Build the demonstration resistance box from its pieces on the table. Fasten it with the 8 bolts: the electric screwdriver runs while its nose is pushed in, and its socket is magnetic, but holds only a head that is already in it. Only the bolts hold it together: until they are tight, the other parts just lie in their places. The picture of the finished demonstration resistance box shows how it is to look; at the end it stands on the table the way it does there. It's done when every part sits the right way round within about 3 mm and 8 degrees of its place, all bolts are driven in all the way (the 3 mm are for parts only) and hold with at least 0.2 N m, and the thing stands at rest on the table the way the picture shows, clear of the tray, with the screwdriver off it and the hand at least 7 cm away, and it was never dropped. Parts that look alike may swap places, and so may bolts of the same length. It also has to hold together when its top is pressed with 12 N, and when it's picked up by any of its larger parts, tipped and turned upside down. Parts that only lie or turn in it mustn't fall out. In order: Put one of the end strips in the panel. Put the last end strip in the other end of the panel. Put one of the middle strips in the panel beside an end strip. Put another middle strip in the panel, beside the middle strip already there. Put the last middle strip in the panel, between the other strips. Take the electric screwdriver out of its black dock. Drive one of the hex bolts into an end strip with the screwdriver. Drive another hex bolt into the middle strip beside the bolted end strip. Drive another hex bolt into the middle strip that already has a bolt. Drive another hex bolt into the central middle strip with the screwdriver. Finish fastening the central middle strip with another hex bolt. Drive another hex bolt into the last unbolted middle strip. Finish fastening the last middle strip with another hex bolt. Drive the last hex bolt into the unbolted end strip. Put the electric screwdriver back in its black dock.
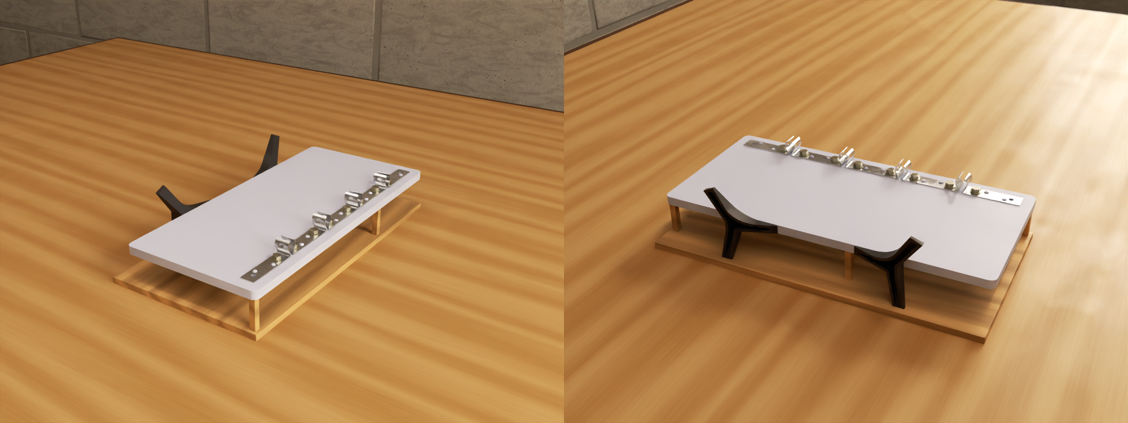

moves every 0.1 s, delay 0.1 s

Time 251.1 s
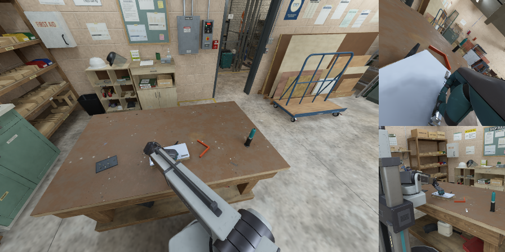C542 R469707389514599499595487529000t518542602i520552602m507532572r492530565l483531559e452655359

R501501502
Ri500497498
hold
hold
R500501501
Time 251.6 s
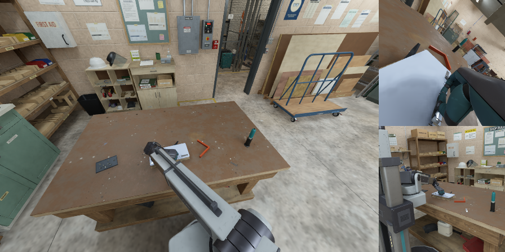C542 R469707389514599499595487529000t517542602i520552602m507532572r492530565l483531559e452655360

hold
R500501500
hold
R501501500
hold
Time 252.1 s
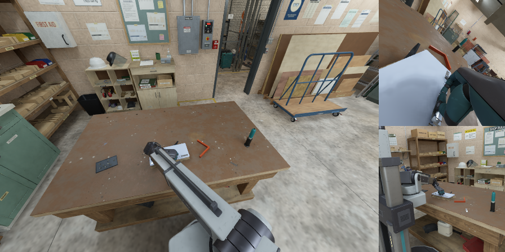C542 R469707389514599499595487529000t518542602i520552602m507532572r492530565l483531559e452655360

hold
R501502501
hold
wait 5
Ri501497499
Rt501502499
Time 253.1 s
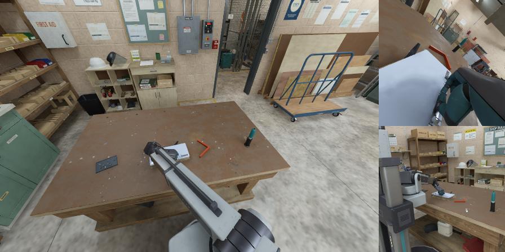C542 R469707389514599499595487529000t517542602i520552602m507532572r492530565l483531559e452655360

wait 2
R500501501i500497498
Rt500501500i500498499
Rt501500500i500499500
Rt500499500i500501500
hold
Rt500498500i500501500
R501501501t500497501i500501500
Rt500494500i500504501
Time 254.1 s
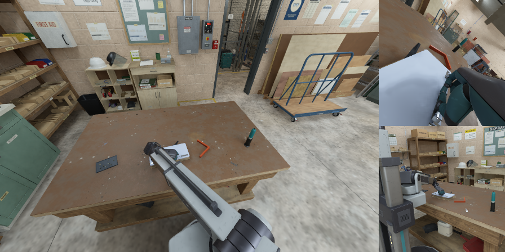C542 R469707389514599499595487529000t517542601i521554603m507532572r492530565l483531559e452655360

Rt500493501
Rt500491503
hold
Rt500491504
hold
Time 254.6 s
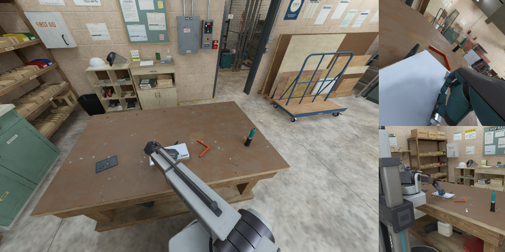C542 R469707389513599499595488529000t517537601i520557604m507532572r492530565l483531559e453654360

Rt500491504
R500502501t501497502i500501500m500500502r500500502l500500501
R501500501t501499501l500500502
R501497500t501501501m500500503r500500503l500500502
R501493499
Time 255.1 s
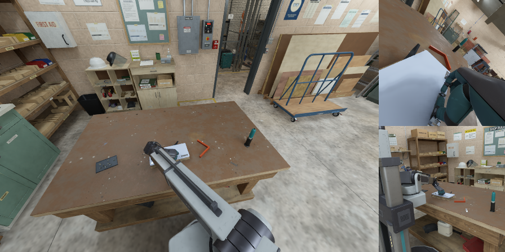C542 R469706389514599499595487529000t518533604i520558604m506532574r492530567l483531560e452654360

R502489498t500502500i499502501m500501505r500500504l500500504
R502487496t500502500m500502508r500501507l500501506
R502487494t500502500i499501500m500503508r499501507l499501507
R503489494t499501500i499500500m500503507r499501506l499501506
R503492496
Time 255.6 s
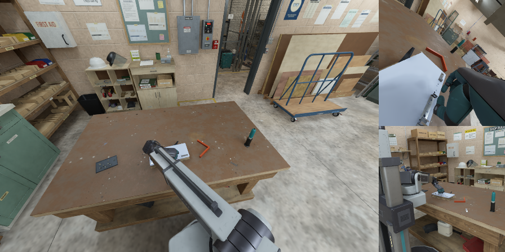C542 R470700386514599499595487529000t518536604i519560604m507536585r491531576l482532569e453648357

R502496498r500501502l500501502
hold
Rm500500501r500500501l500500501
Rr500500501l500500501
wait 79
R501497501
R500493501
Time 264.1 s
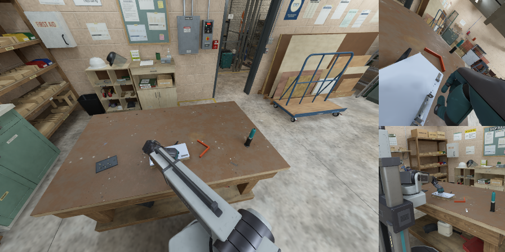C542 R470699386514599499595487529000t517536604i519560604m507536587r491531578l482532571e454647356

R500489501
R501487501
R502487500
R501488500
R501492501
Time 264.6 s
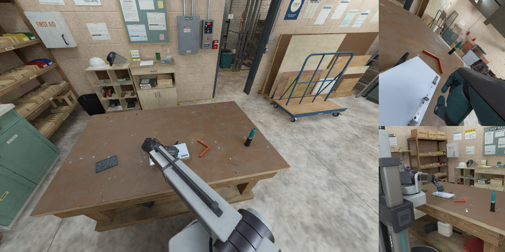C542 R470693385514599499595487529000t517536604i519560604m507536587r491531578l482532571e454642356

hold
R501500501
hold
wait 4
B498498500
B489492500
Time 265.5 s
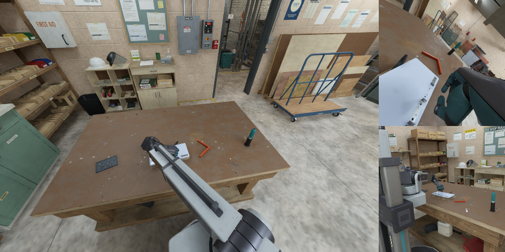C542 R470691386514599499595487529000t517536604i519560604m507536587r491531578l482532571e454641356

B477484500
B470479500
B472480500
B482487500
hold
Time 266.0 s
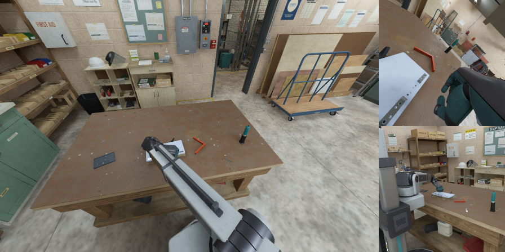C542 R474693381514599500595487529000t517536604i519560604m507536587r491531578l482532571e458644352

hold
hold
hold
hold
hold
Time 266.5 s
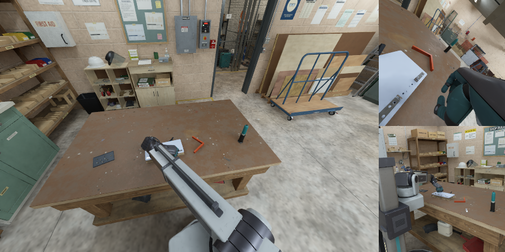C542 R466693384514599499595487530000t517536604i519560604m507536587r491531578l482532571e450643354

hold
hold
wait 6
R503500501t500498500i499502500
R508501503500502500500
R517501506500504501500i500502500
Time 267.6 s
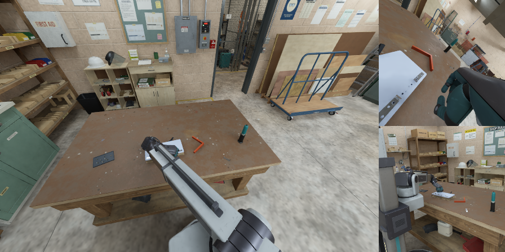C542 R467693385514599499595486528000t517535604i518561604m507536587r491531578l482532571e451643355

R528502509500507501500
R539503511500509502500
R547503513500511502500
R551503513501512502500
R553503511501513501500
